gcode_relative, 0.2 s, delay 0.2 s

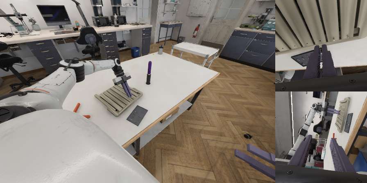R 433 -177 979, 0 100 0, 0 0 -100, 46. L 499 420 832, -6 -52 -85, 99 -12 0, 6. Base. Head 38 42. Camera 136 52 1338, 58 46 -67, 62 -78 0

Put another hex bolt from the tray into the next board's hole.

T2 G91 G1 X-0.1 Y0.2 Z-3.1 A0.0 B0.0 C0.0 S3.4
